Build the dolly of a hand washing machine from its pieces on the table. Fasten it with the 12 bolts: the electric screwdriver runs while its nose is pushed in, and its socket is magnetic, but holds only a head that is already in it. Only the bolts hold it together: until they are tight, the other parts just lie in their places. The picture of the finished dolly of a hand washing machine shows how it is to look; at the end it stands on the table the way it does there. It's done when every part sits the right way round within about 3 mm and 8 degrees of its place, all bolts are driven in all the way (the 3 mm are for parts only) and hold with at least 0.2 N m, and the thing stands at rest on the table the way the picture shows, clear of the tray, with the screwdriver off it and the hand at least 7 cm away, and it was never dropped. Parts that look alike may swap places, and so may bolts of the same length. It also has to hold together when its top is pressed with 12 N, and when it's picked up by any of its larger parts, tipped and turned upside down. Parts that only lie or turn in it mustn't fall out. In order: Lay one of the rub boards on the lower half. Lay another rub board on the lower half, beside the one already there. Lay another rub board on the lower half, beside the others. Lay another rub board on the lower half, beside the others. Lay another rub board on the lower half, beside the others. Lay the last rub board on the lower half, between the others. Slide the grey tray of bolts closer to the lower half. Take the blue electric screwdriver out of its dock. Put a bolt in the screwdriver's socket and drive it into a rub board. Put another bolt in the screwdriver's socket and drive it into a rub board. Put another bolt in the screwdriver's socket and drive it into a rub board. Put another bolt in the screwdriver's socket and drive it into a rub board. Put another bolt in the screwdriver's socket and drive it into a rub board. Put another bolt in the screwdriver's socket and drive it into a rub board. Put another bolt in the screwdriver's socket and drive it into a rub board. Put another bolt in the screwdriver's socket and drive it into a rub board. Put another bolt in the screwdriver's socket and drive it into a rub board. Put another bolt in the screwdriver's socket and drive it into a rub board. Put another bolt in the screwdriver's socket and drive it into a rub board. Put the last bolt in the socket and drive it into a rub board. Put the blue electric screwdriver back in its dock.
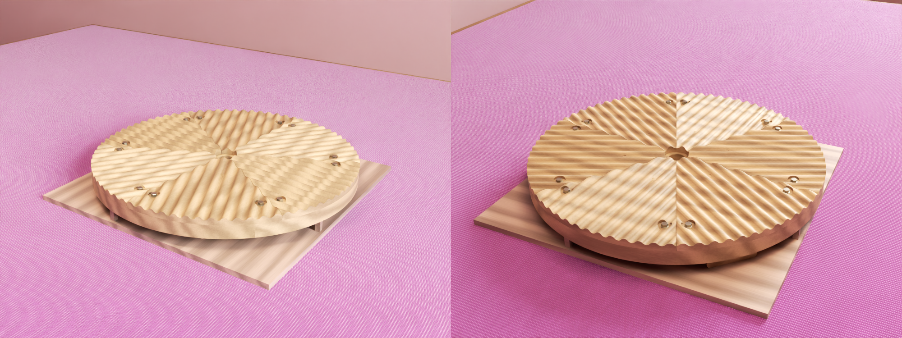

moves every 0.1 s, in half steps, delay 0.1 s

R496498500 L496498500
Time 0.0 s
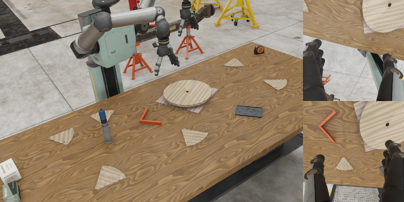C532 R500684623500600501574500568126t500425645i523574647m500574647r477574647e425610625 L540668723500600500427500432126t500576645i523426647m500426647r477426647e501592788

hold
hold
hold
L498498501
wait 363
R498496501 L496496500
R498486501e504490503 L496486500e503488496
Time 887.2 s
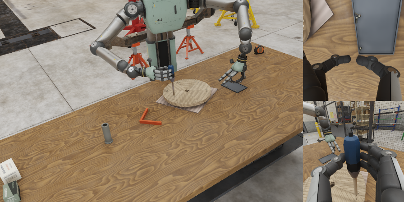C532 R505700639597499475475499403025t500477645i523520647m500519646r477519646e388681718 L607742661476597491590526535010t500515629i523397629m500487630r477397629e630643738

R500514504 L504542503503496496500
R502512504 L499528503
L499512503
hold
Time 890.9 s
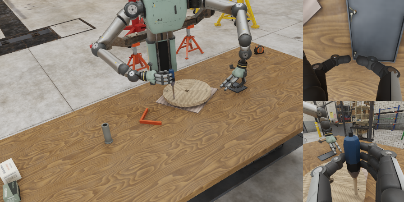C532 R505706639597499475475499403025t500477645i523520647m500519646r477519646e390684719 L608751661478597492589523539010t500515629i523397629m500487630r477397629e627648735

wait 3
R501498502
R501504502500500504500
R501506502
R499504503
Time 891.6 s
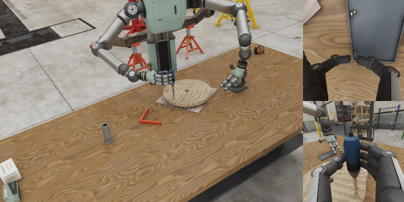C532 R505707639597500475475499403025t500477645i523520647m500519646r477519646e390683718 L608751661478597492589523539010t500515629i523397629m500487630r477397629e627648735

R499504503501500502500
hold
hold
R499506503
R497508504
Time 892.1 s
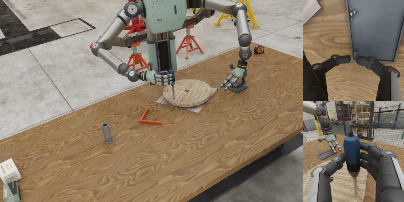C532 R505707639597500475475499403025t500477645i523520647m500519646r477519646e390683718 L608751661478597492589523539010t500515629i523397629m500487630r477397629e627648735

R497510504
R499510503
R499510503
R499510503 L499502503500498500500
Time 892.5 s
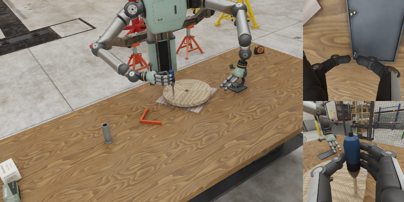C532 R505707639597500475475498403025t500477645i523520647m500519646r477519646e390684718 L608751661478597492589523539010t500515629i523397629m500487630r477397629e627648735

R499512503 L499508503500494500500
L501512502500490500500
R499512503 L500514500498490501500
L500512500498492501500
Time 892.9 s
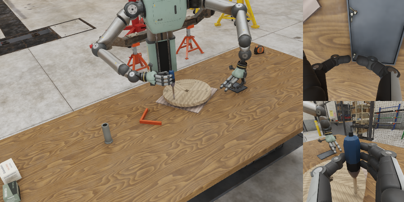C532 R505708639597500475475498403025t500477645i523520647m500519646r477519646e390684718 L608752662478597492587523543010t500515629i523397629m500487630r477397629e627650735

R497512504 L501510502
R497512504 L501510502
L498508501
R499514503
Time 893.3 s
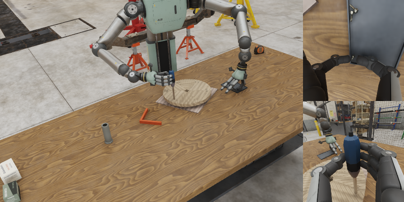C532 R505708639597500475475498403025t500477645i523520647m500519646r477519646e390684718 L608755661478597490586524546010t500515629i523397629m500487630r477397629e627652736

hold
Lt500499500m500501500
Lt500495500m500505500
hold
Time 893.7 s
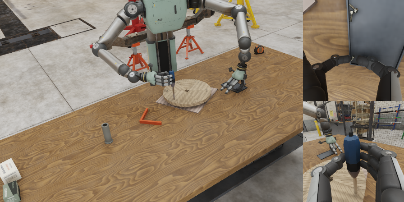C532 R505708639597500475475498403025t500477645i523520647m500519646r477519646e391684718 L608756661479597490586524546010t500515629i523397629m500487630r477397629e626652735

Lm500505500
R497514504 Lt500496500m500505500
Lt500501500m500501500
L501500502t500500499i500502501m500503498r500502502
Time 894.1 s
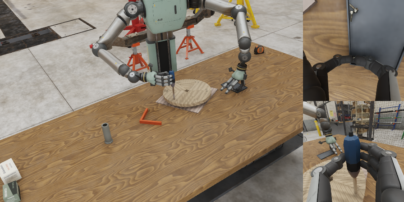C532 R505708639597500475475498403025t500477645i523520647m500519646r477519646e391684718 L608756661479597490586524546001t500510629i523397629m500492631r477397629e626652735

Li500504503m500503497r500505505
Lt500498499i500506505m500504498r500506505
L500500504i500505504r500506505
L501498506i500505504
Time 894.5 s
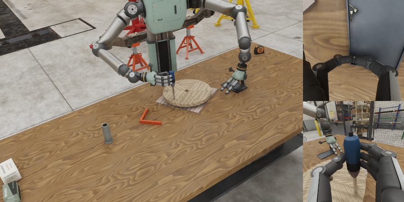C532 R505708639597500475475498403025t500477645i523520647m500519646r477519646e391684718 L608756661478597490586524545001t500511629i523401632m500492630r477401632e626652735

L504498511502500499500i500506504r500504503
R499514503 L506498515503500496500
L508498519502500495500
L507500521503500494500i500502501r500502501
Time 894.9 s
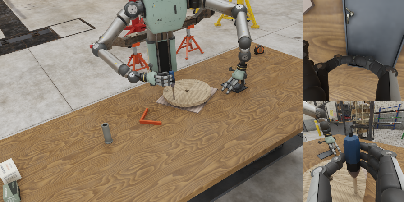C532 R505709639597500475475498403025t500477645i523520647m500519646r477519646e391684718 L609756663480598491586522546001t500511629i523407637m500492631r477406636e627652736

L507500521503500494500i500501501r500502501
L506502519503500496500m500503498
L504502511501500497500t500499500m500501500r500499500
R497514504 Lt500501500i500500499m500499500r500498499
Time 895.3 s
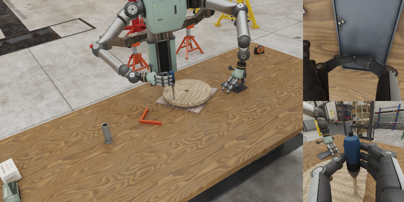C532 R505709639597500475475498403025t500477645i523520647m500519646r477519646e391684718 L611756668484598493587518546001t500511629i523409638m500492631r477408638e629651739

hold
Lt500502500i500499499m500499500
Lt500502500m500498500
R497514504 Lt500504500m500497500r500499499
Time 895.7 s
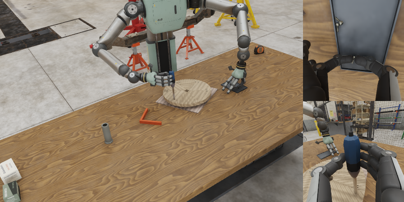C532 R505709639597500475475498403025t500477645i523520647m500519646r477519646e391684718 L611756668484599493587517546002t500511629i523409637m500491631r477409639e630651739

L499498503t500505500m500497500r500499499
Lr500500499
Lt500504501r500500499
Rm500481493r500480492 Lm500499500
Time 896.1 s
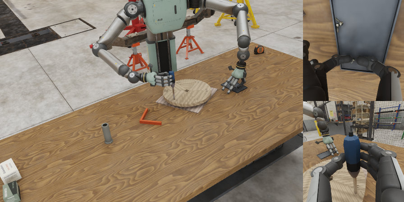C532 R505709639597500475475498403025t500477645i523520647m500520646r477519646e391684718 L611756668484599493587517546009t500515628i523408637m500488631r477413641e630651739

R498514501t500530487i500481493m500479492r500478491 L500494500502500499500r500496497
Rt500530486i500481493r500479491 L500486500503500496500r500494496
Rm500480492 L498482501t500499501i500497498m500499500r500489492
Ri500482493m500481492 L498480501502502499500t500498500i500494496r500489492
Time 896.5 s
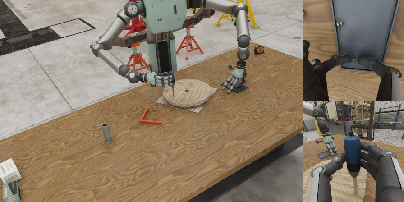C532 R505709639597500475475498403025t500477645i523520647m500520646r477519646e391684718 L611755668486599494587516546012t500517629i523408637m500488631r477415643e629650738

L500484496504508500500t500497500i500493495r500490493
Rr500481492 L500490491508514498500i500494495r500485488
L501496493508514498500i500495496r500488490
L500498496506510499500i500496497r500493494
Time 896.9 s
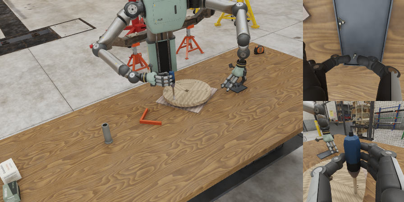C532 R506709639597500475475498403025t500477645i523520647m500519646r477519646e391684718 L611752667486599498590513542011t500515629i523402632m500487631r477405636e627648735

L501498497504506498500r500497497
L500498500502502499500r500497497
hold
Lr500496496
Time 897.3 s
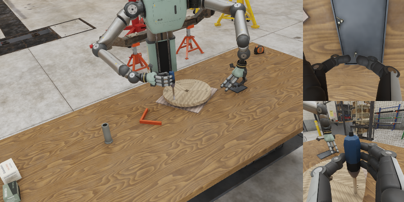C532 R505709639597500475475498403025t500477645i523520647m500519646r477519646e391684718 L611751666487599502592511537010t500515629i523397629m500487631r477400632e624648732

hold
Lr500497498
hold
R497508504
R497496504
R497480504
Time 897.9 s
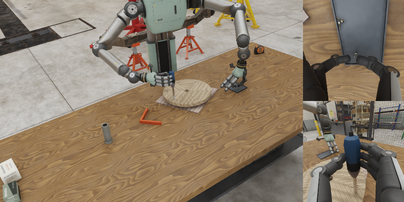C532 R505709639597500475475498403025t500477645i523520647m500519646r477519646e391684718 L611752666487599502592511538010t500515629i523397629m500487631r477398630e624648732

R497470504i500483494 L501498502
R506448506502502499500r500480492
R515434515507508496500
R536438528512518489500
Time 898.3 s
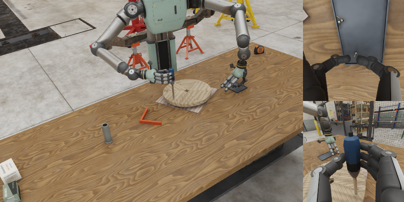C532 R506703639597501474474500403025t500477645i523520647m500519646r477519646e389682719 L611752666487599502592511538010t500515629i523397629m500487631r477398629e624648732

R562454543523530480500
R577470554530536472500
R580476554528538469500e561592537
R577482554528536469500
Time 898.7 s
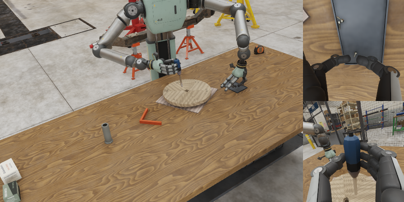C532 R517692647589494456457519412025t500477645i523520647m500519646r477519646e391690725 L611751666487599502592511538010t500515629i523397629m500487631r477398629e624648732

R571484550526532468500
R560486543520526473500
R541490530513518482500
R521494518508510489500
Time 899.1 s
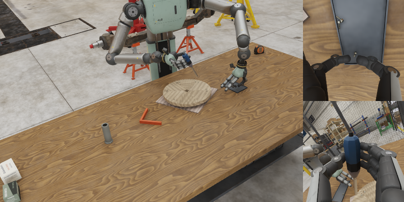C532 R532689656574486434445545429025t500477645i523520647m500519646r477519646e410710735 L611752666487599502592512538010t500515629i523397629m500487631r477398629e624648732

R507498508502504495500
hold
hold
R499496503
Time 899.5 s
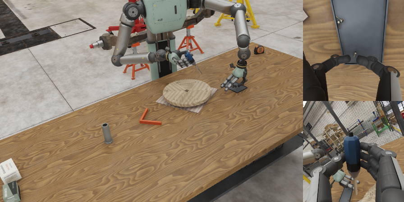C532 R535689658570485430444550434025t500477645i523520647m500519646r477519646e416715739 L611752666487599502592512538010t500515629i523397629m500487631r477398629e624648732

hold
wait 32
Lm500501500
L498500501500504500500t500498499m500503499
L498502501500508500500t500497498i500504503m500506497r500504503
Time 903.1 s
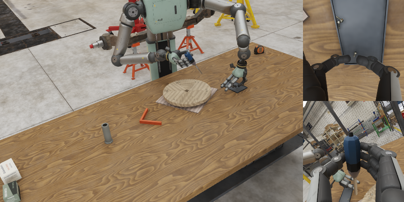C532 R535688658570485430445550433025t500477645i523520647m500519646r477519646e416714738 L611752666487599502592512537010t500515629i523397629m500487631r477398629e624648732

L498502501500510500500t500499500i500500499m500501500r500499500
L500504500500510500500i500499499r500499499
L500504500499510498500
L500504500499512498500
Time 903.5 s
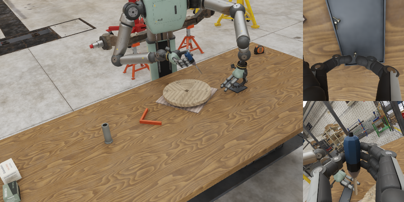C532 R535688658570485430445550433025t500477645i523520647m500519646r477519646e416714738 L611753666487599503595512531006t500513629i523398629m500489631r477398630e622648730

L500504500500512500500
L500504500500512500500
L499504503500510500500
L498504501500508500500
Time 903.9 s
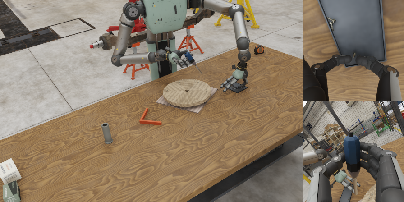C532 R535688658570485430445550433025t500477645i523520647m500519646r477519646e416714738 L612754665488599504597511522007t500513629i523397629m500489631r477398629e621649729

L498506501500506500500
L499506503
L499506503
L499504503
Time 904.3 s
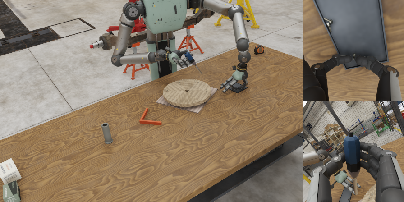C532 R535688658570485430445550433025t500477645i523520647m500519646r477519646e416714738 L612756665487599505598511518007t500513629i523397629m500489631r477398629e619649728

L499502503
Lt500498500m500503500
Lt500496501m500505500
L497502504m500505500
Lt500496501m500505500
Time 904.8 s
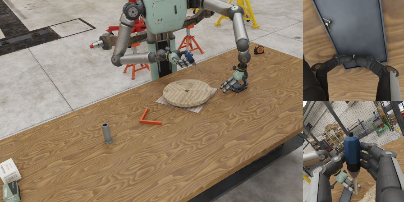C532 R535688658570485430445550433025t500477645i523520647m500519646r477519646e416714738 L612756665488599505598511519003t500511628i523397629m500491631r477398629e619650728

Lt500497501
Lt500501500m500502499
Lt500499498i500503502m500506496r500502502
L499498503t500496496i500506505m500510493r500505504
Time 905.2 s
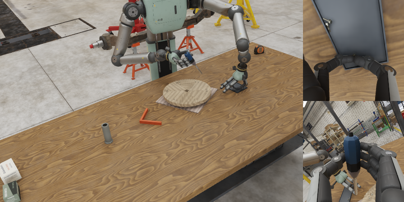C532 R535688658570485430445550433025t500477645i523520647m500519646r477519646e416714738 L612756665488599505598511519000t500509629i523397629m500494632r477398629e619650728

L499490503t500494496i500506505m500512492r500506505
L499482503i500506505m500510493r500506505
L496476502t500493496i500506505m500511493r500506505
L496470502i500507505r500507505
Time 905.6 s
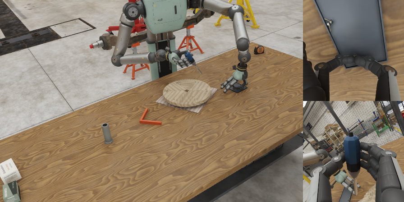C532 R535688658570485430445550433025t500477645i523520647m500519646r477519646e416714738 L612755665488599505598511519000t500509628i523403634m500495630r477403634e620649728

L499472503i500507504r500507505
L499482503i500507504r500507504
Lt500495497i500507504m500509495r500507504
Lt500497498i500506503m500505497
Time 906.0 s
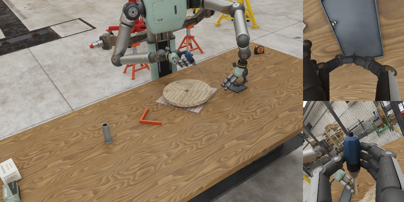C532 R535688658570485430445550433025t500477645i523520647m500519646r477519646e416714738 L612750665488599505598511519000t500509628i523412639m500495630r477411639e621646729

Lt500498499i500501501m500504498r500501501
Li500496498r500497498
Li500494497r500495497
Lt500497498i500495497r500495497
Li500496498
